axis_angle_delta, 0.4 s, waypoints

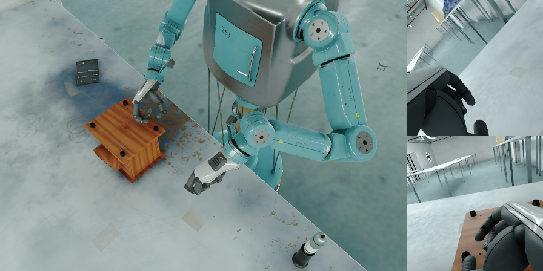R 455 -29 185, 20 79 -57, 97 -22 4, 15, tips 17 25 107, 17 68 108, 6 43 77. L 513 271 237, 16 -3 -99, -97 17 -16, 15, tips 17 -26 106, 18 -68 108, 6 -44 74. Base. Camera 802 579 1042, -40 -44 -80, -74 67 1

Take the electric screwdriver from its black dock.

right position: -0.1 -0.2 0.3; rotation: 0.75 -0.56 0.36 0.1; gripper: 1.5; thumb: 0.0 -0.1 0.0; index: 0.0 -0.1 0.0; middle: 0.0 0.0 -0.3
left position: 0.0 0.0 0.0; gripper: 1.5; thumb: 0.2 -0.1 0.1; index: 0.0 0.1 0.0
